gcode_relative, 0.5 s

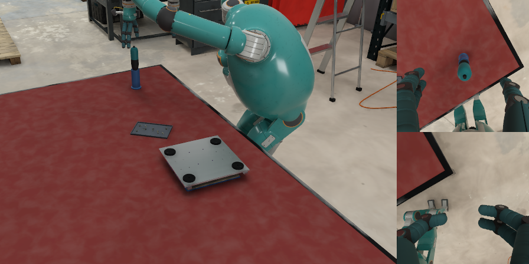R 371 -387 142, 0 0 -100, 0 -100 0, 47, tips 0 -33 130, 12 31 130, -12 31 131. L 562 -64 238, 0 0 -100, -27 -96 0, 126, tips 0 74 146, 12 -73 147, -12 -73 147. Base. Camera 404 1854 913, -7 -85 -52, -100 6 2

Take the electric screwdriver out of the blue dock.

T1 G91 G1 X0.0 Y0.0 Z0.0 A0.0 B0.0 C0.0 S46.5
T2 G91 G1 X-7.3 Y-3.7 Z-31.7 A0.0 B0.0 C0.0 S52.5
T2 M100 (thumb) 0.0 -36.5 2.0
T2 M100 (index) 0.0 28.5 3.0
T2 M100 (middle) 0.0 28.4 2.9
